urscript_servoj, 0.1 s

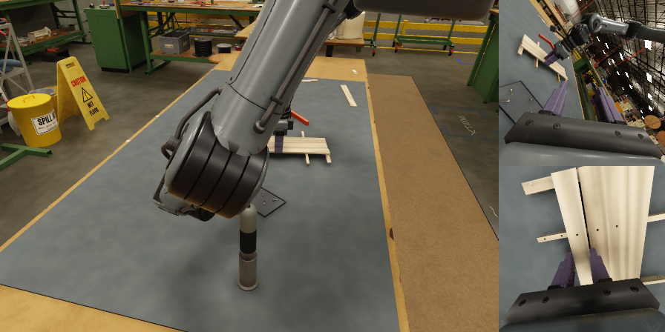R joints 50 37 -103 71 -44 -18 -89, 400 -273 36, 0 0 -100, 50 -86 0, 30. L joints 11 36 -55 74 -45 49 -138, 298 58 189, 0 -100 0, -71 0 71, 52. Torso joints 628. Base. Camera -86 663 626, 46 -70 -54, -83 -55 1
servoj([0.8787, 0.6394, -1.7980, 1.2451, -0.7739, -0.3190, -1.5607]) # right
rq_move(173) # right
servoj([0.1881, 0.6344, -0.9547, 1.2879, -0.7830, 0.8553, -2.4140]) # left
rq_move(113) # left
set_torso([0.628])
set_base([0.000, 0.000, 0.0000])

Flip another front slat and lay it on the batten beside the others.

servoj([0.8727, 0.6335, -1.8004, 1.2311, -0.7654, -0.3153, -1.5670]) # right
rq_move(181) # right
